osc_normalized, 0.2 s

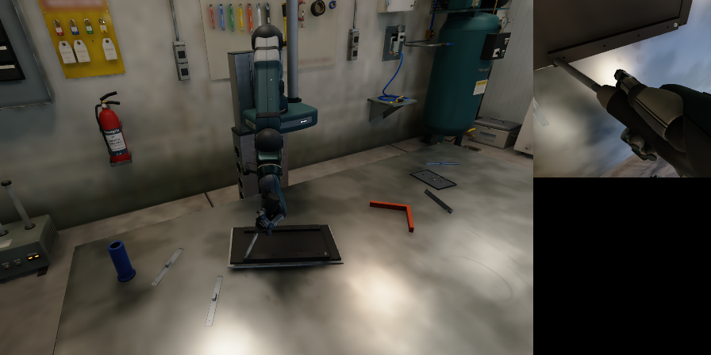R 694 -358 170, 48 -82 -32, 46 54 -71, 0, tips 67 96 77, 22 33 74, 5 34 71. Base. Camera 1212 -543 600, -81 35 -47, 42 91 -5

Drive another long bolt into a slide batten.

[0.035, 0.096, -0.032, -0.111, 0.090, 0.166, 1.00, 0.000, 0.000, 0.000, 0.000, 0.000, 0.000, 0.000, 0.000, 0.000, 0.000, 0.000, 0.000]
